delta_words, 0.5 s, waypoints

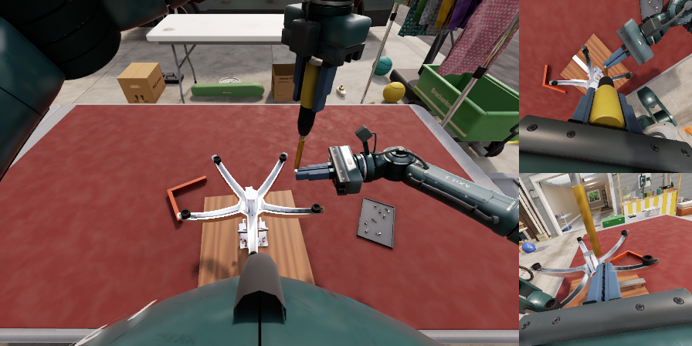R 95 382 353, -99 16 0, 0 0 100, 2. L 83 190 348, -2 100 -1, 61 0 -79, 34. Base. Head 0 47. Camera 598, 0 73 68, 100 0 0

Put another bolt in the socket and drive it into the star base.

R right 0 tipnear 1 close 2 L right 3 up 1 near 1 ccw 34 close 34 B500500500
